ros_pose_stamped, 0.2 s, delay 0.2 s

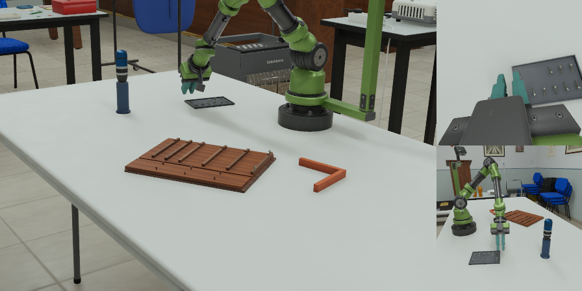R 197 -367 58, -13 -65 -75, -98 21 -1, 15. Camera 1341 1396 598, -55 -76 -33, -81 58 2
pose: {position: {x: 0.1974, y: -0.3669, z: 0.0580}, orientation: {x: 0.588, y: -0.727, z: 0.227, w: 0.273}}
gripper: {position: 0.0151}

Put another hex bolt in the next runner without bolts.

pose: {position: {x: 0.1725, y: -0.3792, z: 0.0399}, orientation: {x: 0.570, y: -0.728, z: 0.236, w: 0.298}}
